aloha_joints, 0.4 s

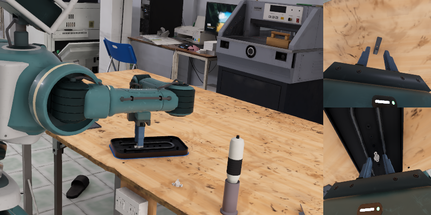R joints 86 16 -94 91 -94 85 -80, 451 -13 37, 0 0 -100, -42 -91 0, 31. L joints 65 77 -64 56 84 -88 -40, 402 659 45, 0 0 -100, 30 95 0, 40. Torso joints 278. Base. Camera -483 -1133 592, 65 71 -28, 75 -66 6
[1.139, 1.340, -1.119, 0.973, 1.474, -1.543, -0.699, 0.36, 1.509, 0.282, -1.643, 1.582, -1.634, 1.489, -1.400, 0.29, 0.278, 0.000, 0.000, 0.000]

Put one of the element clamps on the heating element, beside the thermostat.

[1.140, 1.341, -1.119, 0.973, 1.474, -1.543, -0.699, 0.36, 1.548, 0.282, -1.614, 1.588, -1.596, 1.528, -1.398, 0.37, 0.277, 0.000, 0.000, 0.000]
